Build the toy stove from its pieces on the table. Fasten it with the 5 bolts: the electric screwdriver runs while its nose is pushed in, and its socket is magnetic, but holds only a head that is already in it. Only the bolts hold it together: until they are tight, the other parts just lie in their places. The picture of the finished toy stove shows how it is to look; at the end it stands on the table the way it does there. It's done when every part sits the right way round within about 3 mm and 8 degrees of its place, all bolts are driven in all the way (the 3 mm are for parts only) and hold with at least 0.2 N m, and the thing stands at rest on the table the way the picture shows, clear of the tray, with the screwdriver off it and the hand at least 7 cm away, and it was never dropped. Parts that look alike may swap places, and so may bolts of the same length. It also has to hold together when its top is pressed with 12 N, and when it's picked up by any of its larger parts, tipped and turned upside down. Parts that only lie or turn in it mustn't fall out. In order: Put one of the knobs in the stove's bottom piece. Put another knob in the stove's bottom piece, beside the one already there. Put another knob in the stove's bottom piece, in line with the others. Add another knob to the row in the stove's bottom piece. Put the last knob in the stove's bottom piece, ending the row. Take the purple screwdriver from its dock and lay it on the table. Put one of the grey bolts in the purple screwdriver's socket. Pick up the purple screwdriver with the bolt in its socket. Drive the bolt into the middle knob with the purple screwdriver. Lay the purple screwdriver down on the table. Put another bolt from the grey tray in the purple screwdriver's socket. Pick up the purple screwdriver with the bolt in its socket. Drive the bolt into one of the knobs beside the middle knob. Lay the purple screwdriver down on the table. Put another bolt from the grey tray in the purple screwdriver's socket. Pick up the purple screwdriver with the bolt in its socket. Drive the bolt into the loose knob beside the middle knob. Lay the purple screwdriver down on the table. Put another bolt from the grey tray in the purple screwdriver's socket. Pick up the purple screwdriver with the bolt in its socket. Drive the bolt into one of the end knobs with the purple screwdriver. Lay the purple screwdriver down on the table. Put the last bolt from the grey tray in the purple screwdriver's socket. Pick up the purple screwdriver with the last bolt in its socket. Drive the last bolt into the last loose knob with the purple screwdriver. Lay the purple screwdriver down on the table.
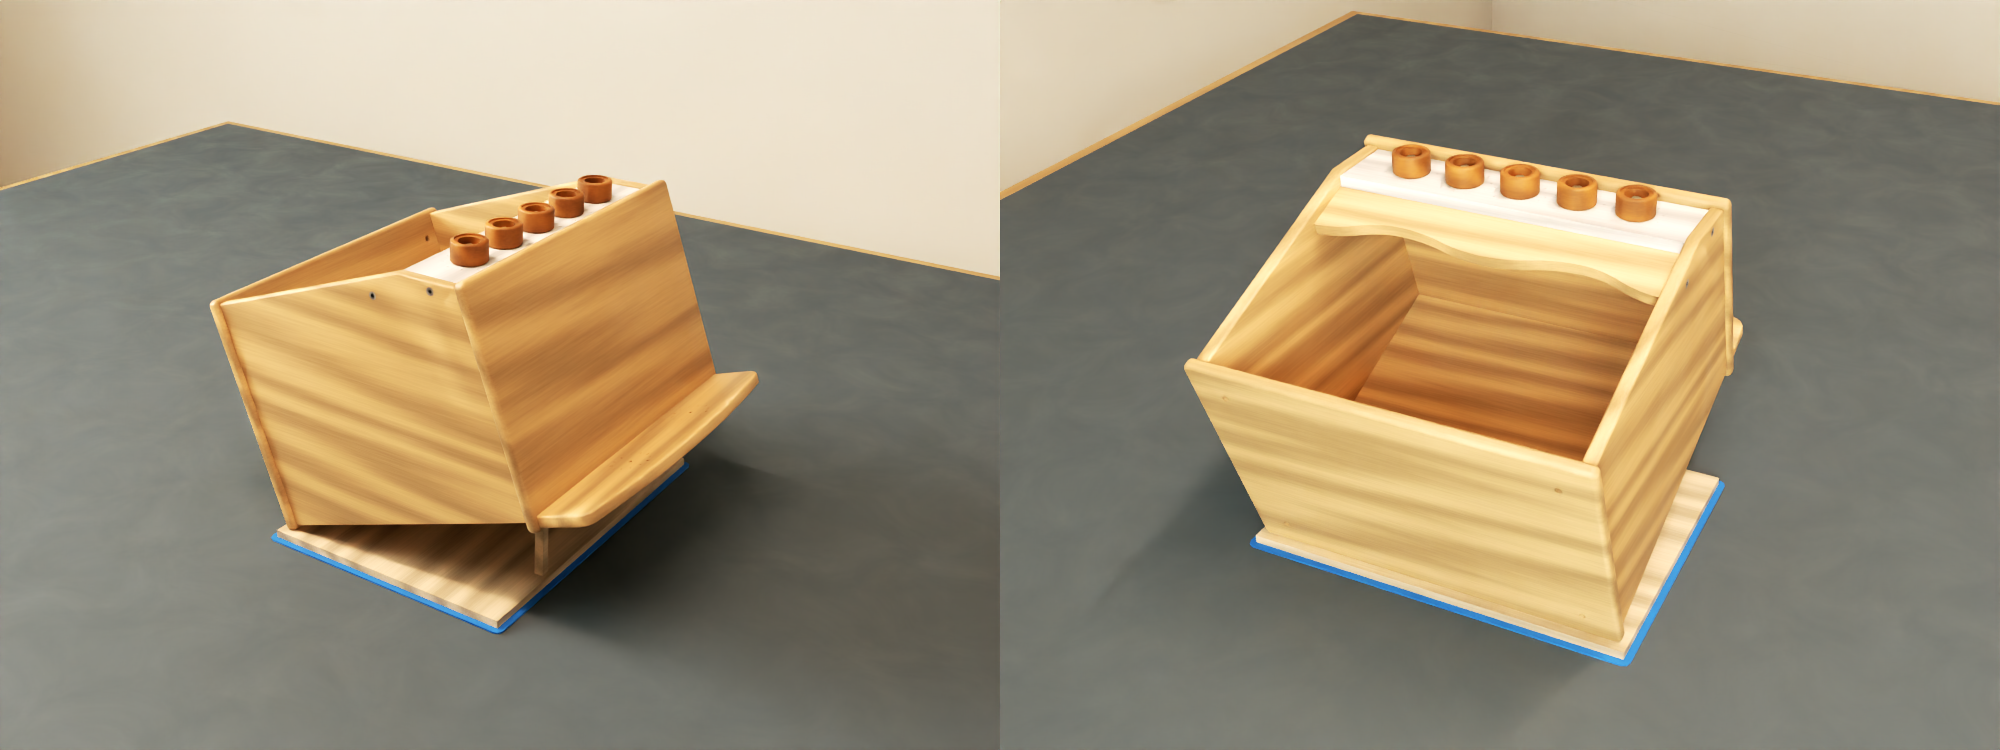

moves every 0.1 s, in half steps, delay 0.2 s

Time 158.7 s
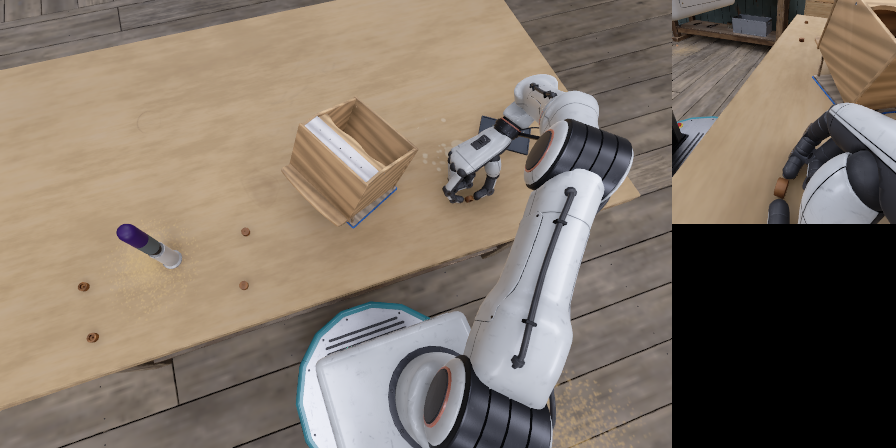C569 R589704349513588454403502477016t524540655i525591657m509563596r486559585l470557578e577596309

R501494491546502513500
R501492491550502515500t501501500i500500499
R501492491553500514500
R501494491555500511500i500501500m500499504r500500503l500500502
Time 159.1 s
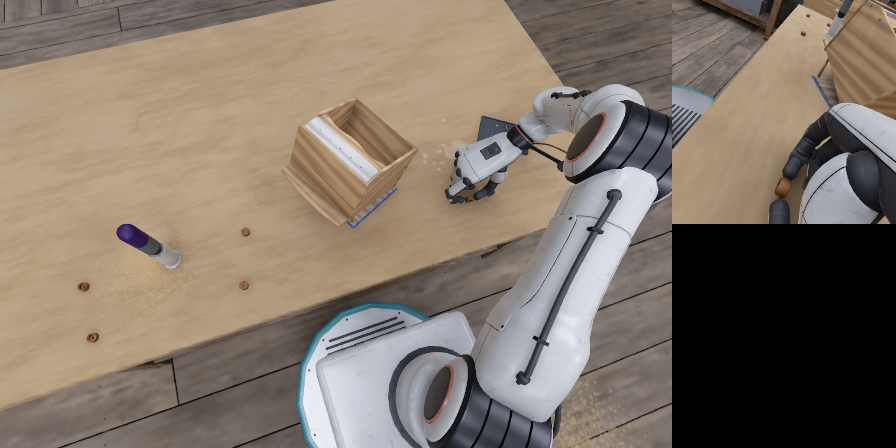C569 R589704348505598481403501478015t524540655i524591657m509563596r486559585l470557578e580579302

R502496489557500507500t500501500i500501500m500499506l500498503
R502496489558500508500m500499507r500500503l500499505
R501498491556500509500m500500505r500500503l500499503
R500500493553500510500r500500503l500500503
